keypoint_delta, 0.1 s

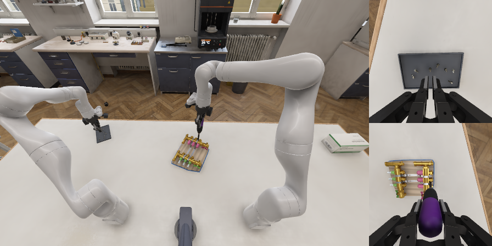R 92 598 561, -1 100 0, 44 1 90, 35. L -608 770 655, 1 100 0, 43 0 -90, 7. Camera 826, 0 73 68, 100 0 0

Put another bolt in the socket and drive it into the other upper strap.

R500499500515500531485500469 L500500500502500496498500504
